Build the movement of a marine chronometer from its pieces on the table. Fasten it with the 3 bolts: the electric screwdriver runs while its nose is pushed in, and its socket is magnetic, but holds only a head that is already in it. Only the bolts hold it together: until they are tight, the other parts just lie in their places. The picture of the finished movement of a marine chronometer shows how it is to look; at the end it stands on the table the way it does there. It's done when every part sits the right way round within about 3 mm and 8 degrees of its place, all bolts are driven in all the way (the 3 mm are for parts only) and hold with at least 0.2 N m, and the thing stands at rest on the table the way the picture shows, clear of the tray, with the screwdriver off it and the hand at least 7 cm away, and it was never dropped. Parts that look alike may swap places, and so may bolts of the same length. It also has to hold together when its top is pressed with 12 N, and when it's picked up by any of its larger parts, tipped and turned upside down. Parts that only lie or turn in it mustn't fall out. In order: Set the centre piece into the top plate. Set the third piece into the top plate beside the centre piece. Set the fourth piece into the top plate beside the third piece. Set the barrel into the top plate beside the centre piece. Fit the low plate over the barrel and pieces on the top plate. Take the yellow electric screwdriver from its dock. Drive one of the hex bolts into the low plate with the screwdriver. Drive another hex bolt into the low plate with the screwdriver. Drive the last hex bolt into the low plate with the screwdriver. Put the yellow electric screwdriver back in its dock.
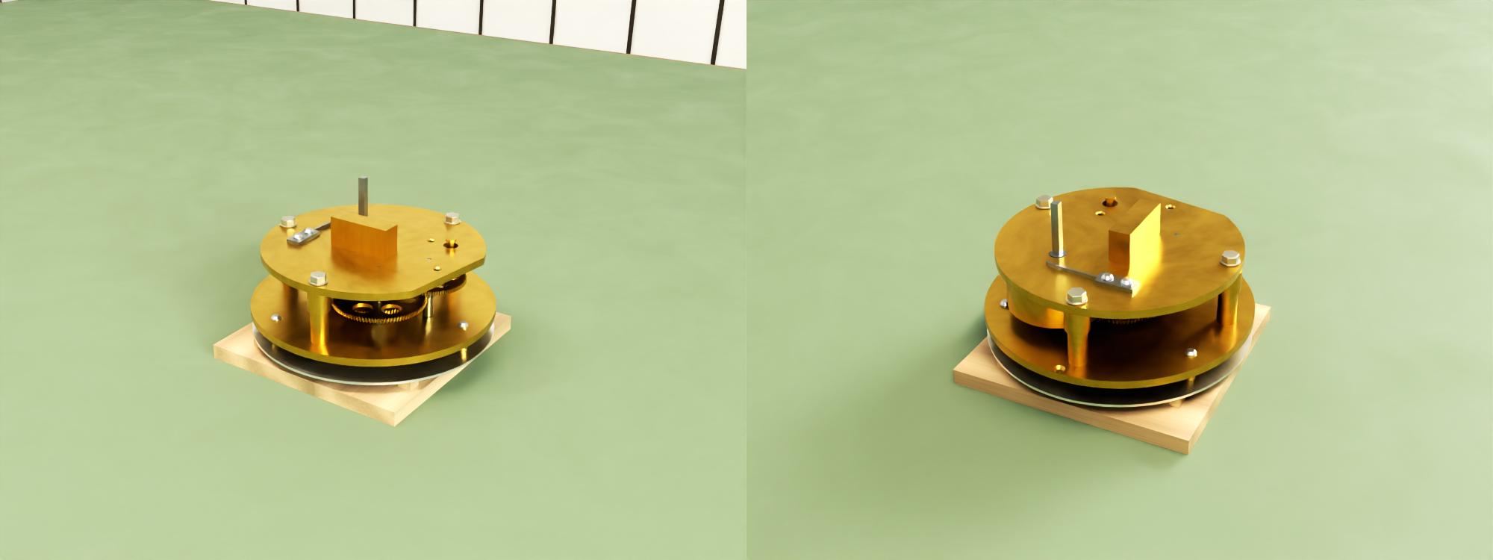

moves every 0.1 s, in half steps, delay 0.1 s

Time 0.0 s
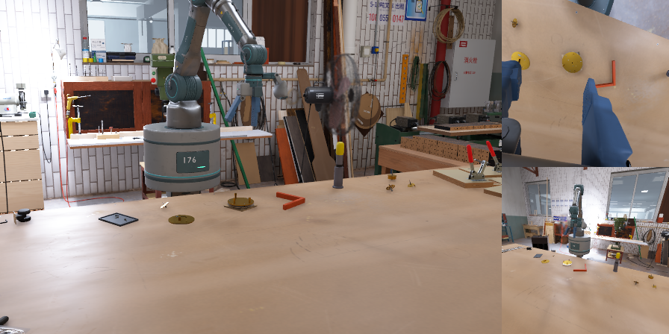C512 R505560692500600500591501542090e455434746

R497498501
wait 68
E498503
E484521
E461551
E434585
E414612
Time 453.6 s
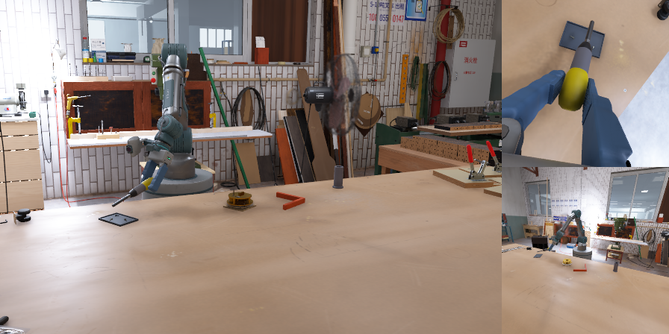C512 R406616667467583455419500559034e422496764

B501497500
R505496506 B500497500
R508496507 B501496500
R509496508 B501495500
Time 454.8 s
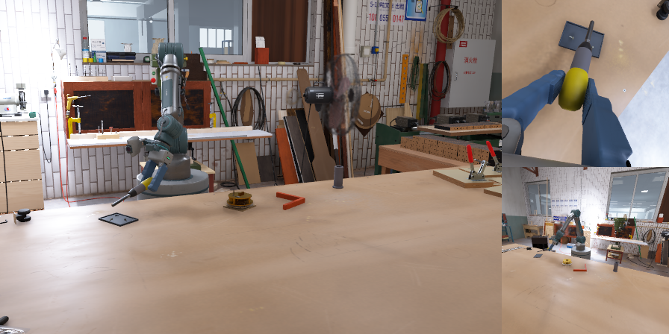C512 R406616668467583455419500559034e419495763

R514496512 B502492500
R514496512 B502492500
R517496513 B502491501
R517496512 B502490501
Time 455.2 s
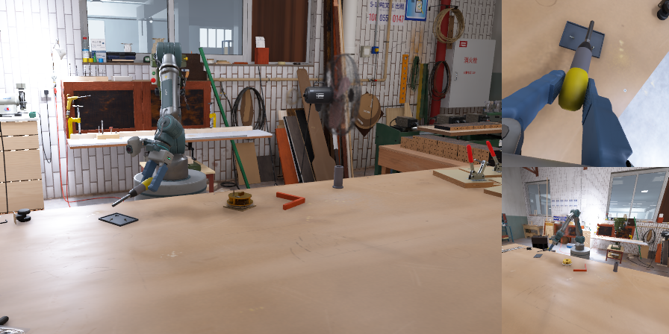C512 R406616667467583455419500559034e417495762

R515496514 B502490500
R515496514 B502490500
R518496514 B502490500
R519496516 B502489500
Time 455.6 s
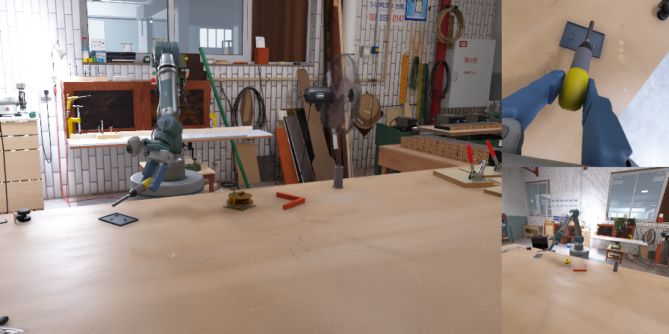C512 R406616667467583454419500559034e414494762

R519496516 B502488500
R519496516 B502488500
R519496516 B503488500
R521496515 B503488500
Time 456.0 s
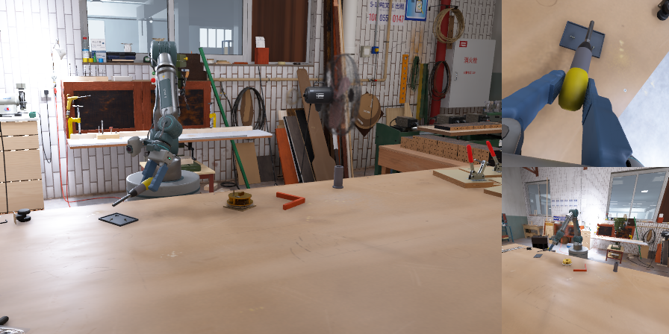C512 R406616667467583454419500559034e411494761

R521496515 B503487500
R520496517 B502487500
R521496519 B503487500
R522496519 B503487501
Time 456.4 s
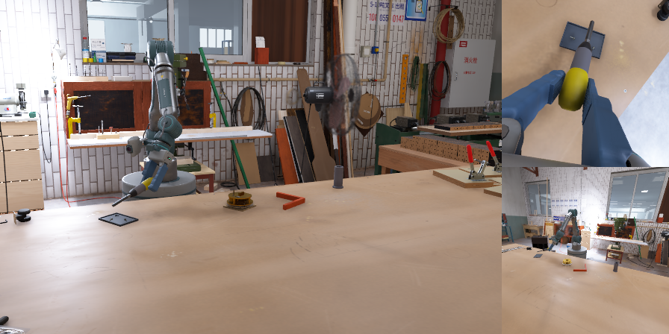C512 R406616667467583454419500559034e408493759

R523498518 B503486501
R523498518 B503485500
R524496519 B503485500
R524496519 B503485500
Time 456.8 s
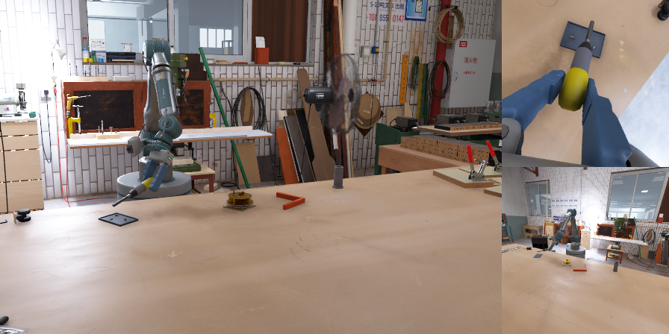C512 R406616667467583454419500558034e404493757

R524496519 B503485500
R524496519 B503485500
R524496519 B503485500
R525496521 B503485500
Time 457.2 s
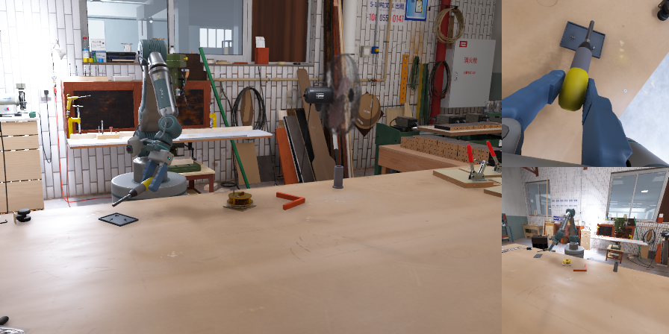C512 R406616667467583454419500558034e400493755

R527496520 B503484500
R527496520 B504484501
R524498519 B504483501
R526498521 B503483500
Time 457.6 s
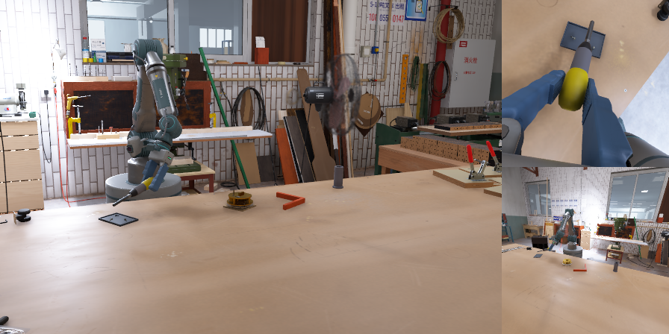C512 R407616667467583454419500558034e396493753

R524496522 B503483500
R527496523 B504484500
R528498521 B504483500
R529498521 B504483500
